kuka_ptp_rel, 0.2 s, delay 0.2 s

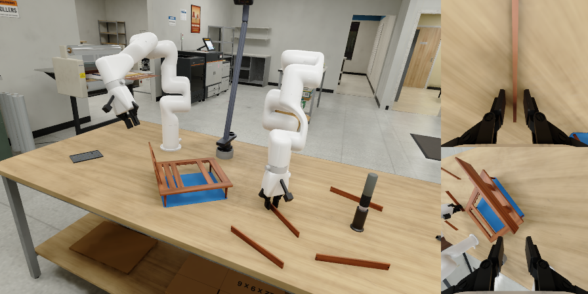R joints 37 -21 -37 129 16 68 -4, 450 -260 279, 0 45 -89, 0 -89 -45, 36. L joints 13 -3 -22 160 -3 23 41, 376 375 32, 0 0 -100, 73 -68 0, 30. Camera 1315 540 646, -85 -37 -38, -42 91 5

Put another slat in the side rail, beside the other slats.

L: PTP_REL {A1 0.03, A2 0.13, A3 0.02, A4 0.04, A5 0.12, A6 -0.16, A7 -0.06}
